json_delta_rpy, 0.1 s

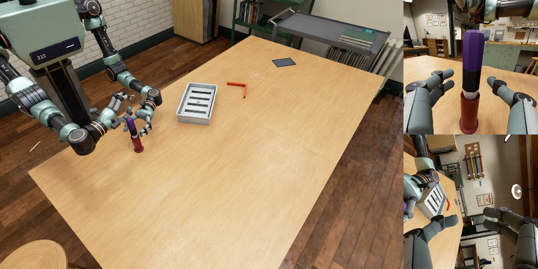R 636 15 313, -16 99 4, 14 -2 99, 40, tips 0 -29 129, 12 28 131, -12 28 131. L 594 16 127, 40 -91 -6, -91 -40 -1, 60, tips 0 39 146, 12 -39 147, -12 -38 146. Base. Camera 1317 -348 877, -45 52 -72, 76 65 -1

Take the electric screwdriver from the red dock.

{"left": {"grip": 0.41, "thumb": {"thumb_x": 0.0, "thumb_y": -2.1, "thumb_z": 0.0}, "index": {"index_x": 0.0, "index_y": 1.4, "index_z": 0.0}, "middle": {"middle_x": 0.0, "middle_y": 1.4, "middle_z": 0.0}}}
